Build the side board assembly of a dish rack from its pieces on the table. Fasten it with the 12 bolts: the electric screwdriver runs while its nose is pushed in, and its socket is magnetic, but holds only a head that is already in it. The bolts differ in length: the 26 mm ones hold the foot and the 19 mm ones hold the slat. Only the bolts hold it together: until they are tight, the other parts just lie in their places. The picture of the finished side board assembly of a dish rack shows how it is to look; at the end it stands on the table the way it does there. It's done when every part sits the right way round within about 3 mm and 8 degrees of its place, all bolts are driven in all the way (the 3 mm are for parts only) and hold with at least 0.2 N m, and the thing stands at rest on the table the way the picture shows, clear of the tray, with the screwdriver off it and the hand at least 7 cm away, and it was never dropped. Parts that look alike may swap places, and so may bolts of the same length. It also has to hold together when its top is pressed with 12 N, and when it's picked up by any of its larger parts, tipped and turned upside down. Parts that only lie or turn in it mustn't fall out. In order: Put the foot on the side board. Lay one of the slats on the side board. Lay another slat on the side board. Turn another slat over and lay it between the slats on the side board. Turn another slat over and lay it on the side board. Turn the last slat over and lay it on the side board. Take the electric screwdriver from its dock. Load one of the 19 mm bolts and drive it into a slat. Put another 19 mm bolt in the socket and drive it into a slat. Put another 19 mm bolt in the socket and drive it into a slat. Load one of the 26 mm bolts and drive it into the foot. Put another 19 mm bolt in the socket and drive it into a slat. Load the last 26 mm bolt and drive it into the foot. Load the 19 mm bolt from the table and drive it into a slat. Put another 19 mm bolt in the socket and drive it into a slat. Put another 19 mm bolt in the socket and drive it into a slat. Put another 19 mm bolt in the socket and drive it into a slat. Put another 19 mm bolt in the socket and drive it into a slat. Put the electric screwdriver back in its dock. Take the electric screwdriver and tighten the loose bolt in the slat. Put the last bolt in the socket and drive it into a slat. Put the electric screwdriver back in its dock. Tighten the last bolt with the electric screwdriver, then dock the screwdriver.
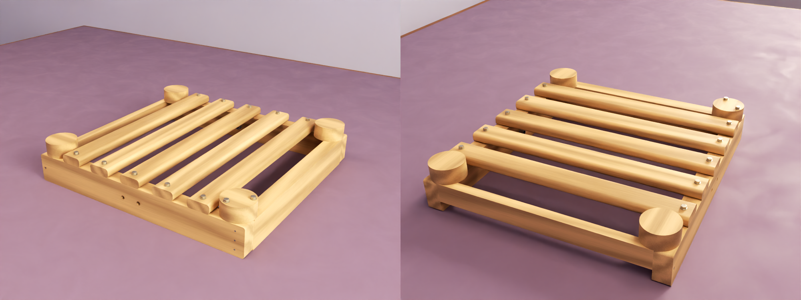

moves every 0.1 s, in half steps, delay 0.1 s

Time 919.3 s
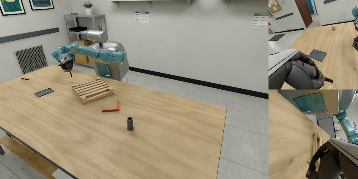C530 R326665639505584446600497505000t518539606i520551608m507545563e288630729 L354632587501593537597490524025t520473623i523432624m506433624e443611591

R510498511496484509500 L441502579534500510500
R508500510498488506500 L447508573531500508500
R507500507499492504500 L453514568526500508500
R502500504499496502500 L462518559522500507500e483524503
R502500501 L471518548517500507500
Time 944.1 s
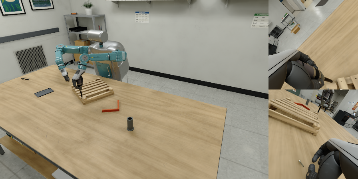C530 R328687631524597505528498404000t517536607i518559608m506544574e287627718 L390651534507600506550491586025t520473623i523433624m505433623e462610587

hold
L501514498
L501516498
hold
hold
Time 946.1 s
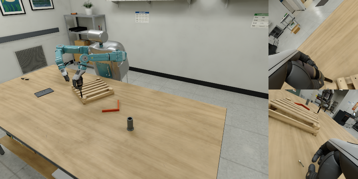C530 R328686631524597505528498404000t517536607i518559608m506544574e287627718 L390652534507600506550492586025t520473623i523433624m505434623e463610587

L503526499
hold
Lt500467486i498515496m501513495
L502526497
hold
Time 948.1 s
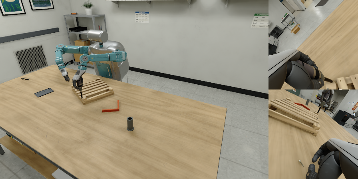C530 R328686631524597505528498404000t517536607i518559608m506544574e287627718 L390653534507600506550492586025t521473623i523433624m506434624e463611587

L499526497501502498500
hold
hold
hold
hold
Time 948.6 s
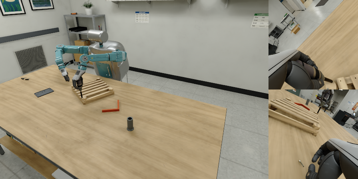C530 R328686631524597505528498404000t517536607i518559608m506544574e287627718 L390653534507600505550492586025t520473623i523433624m506434624e462611587

hold
hold
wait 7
L502526497501496498500
L502526497501486498500
L502520497501478498500
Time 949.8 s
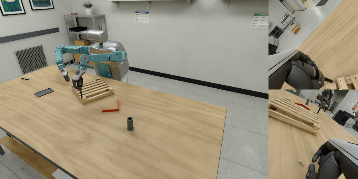C530 R328686631524597505528498404000t517536607i518559608m506544574e287627718 L390653534507600506550492586025t520473623i523433624m506433624e462611587

L502506497501480498500
L502494497
L503490499500502500500
L503492502499506502500
L502488501497502501500
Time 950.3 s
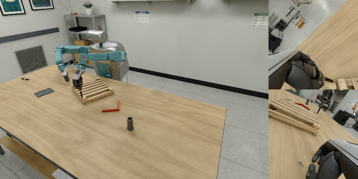C530 R328687630524597505528498404000t517536607i518559608m506544574e287627718 L390652534507599507540490591025t520473623i523432624m506433624e461610587

L502486501498498499500i498516495
hold
L498496499500498500500
L498498499
hold
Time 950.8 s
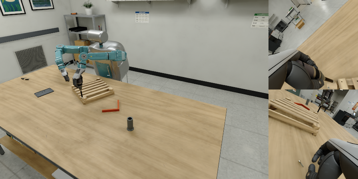C530 R328687630524597505528498404000t517536607i518559608m506544574e287627718 L391650534507600507540491591025t520473623i524432624m506433624e461609588

hold
hold
hold
hold
hold
hold
hold
hold
hold
hold
hold
hold
Lm499514493
hold
hold
hold
hold
hold
hold
hold
hold
hold
hold
hold
hold
hold
hold
hold
Lt500468486
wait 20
Li498517495
hold
hold
Lm501514494
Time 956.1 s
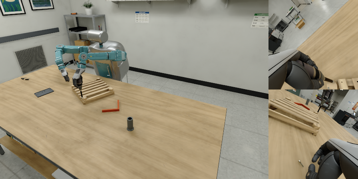C530 R328687630524597505528498404000t517536607i518559608m506544574e287627718 L390650534507600507540491591025t519473623i523432625m505433624e461609588

hold
hold
hold
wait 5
R504502501
R512506503
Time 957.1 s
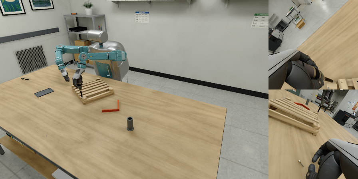C530 R328687630524597505528498404000t517536607i518559608m506544574e287627718 L390650534507600507540491591025t520473623i524432625m506433624e461609588

R517512507500498500500
R522518507
R518520505500498500500
R512520503500498500500
R505518503500498500500
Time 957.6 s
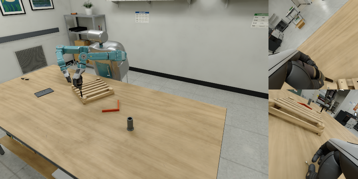C530 R333691632523597506529498404000t517536607i518559608m506544574e287628717 L390650534507600507540491591025t520473623i524432625m506433624e461609588

R502516501
R500512500
R500510500
R501508503
R501508503500500500500
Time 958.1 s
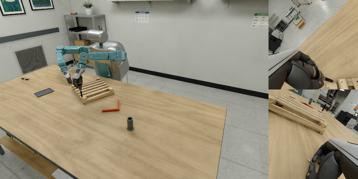C530 R333694632523597505530498405000t518536606i518559608m506544574e287629716 L390650534507600506540491591025t520473623i524432625m506433624e461609588

Rt500499501
hold
Rt500498501 L500498500
Rt500498502
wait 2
Lt501468486i497517494
Ri499500501
Rt500498503
hold
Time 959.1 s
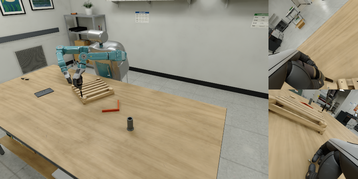C530 R333694632523597505530498405000t518536605i518558608m506544574e287629716 L391650534507600507540491591025t520473623i523432625m506433624e461609588

Lt500468487
hold
Rt501497502i500501500
hold
hold
Rt500497503
hold
hold
hold
hold
hold
hold
Rt500496503
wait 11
Rt500496502
hold
hold
R501508503
hold
Ri500499500
hold
Rt500497502
hold
R501506503t499497501
R501504503t499501501i500496500
Rt500503501i501495500
Ri500495500
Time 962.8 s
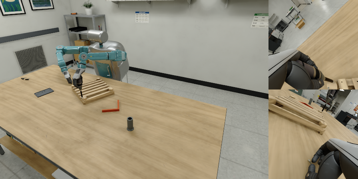C530 R333694632523597505530498405000t517535606i518557608m506544574e287629716 L391650534507600507540491591025t520473623i523432625m506433624e461609588

Rt500503500i500495499
Rt500503500
hold
Rt500503500i500499500
R499500502t500499500
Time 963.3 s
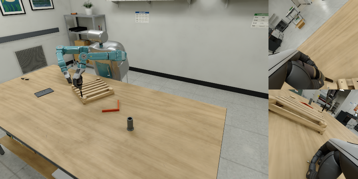C530 R333694632523597505530498405000t518539606i519552608m506544574e287629716 L391650534507600507540491591025t520473623i523432625m506433624e461609588

R499494502t500501499i500498499
R500488500t500502498i501496497m500500497 Lt499468487
R500480500t501503499i501496498
R500478500t501504499i501496498m500500497
R502480501m500500497
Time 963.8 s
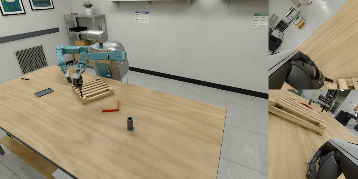C530 R333691632523597505530498405000t518538606i519551608m506544571e287629717 L391650534507600507540491591025t520473623i523432625m506433624e461609588

R502488501t500504498m501500497
Rm501500497
Rm500500497
Rm500500497
Rm500500497
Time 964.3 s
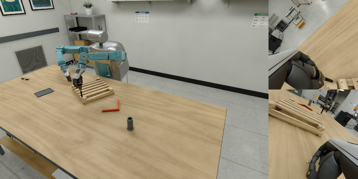C530 R333689632523597505530498405000t518539606i520551608m506544566e287628718 L391650534507600507540491591025t520473623i523432625m506433624e461609588

hold
Rm500501498
hold
R500498500 L500494500
R498496499501500498500 L500488500
R495490497501502496500 L499478502m500514493
R493488493500506493500 L498468503502500501500
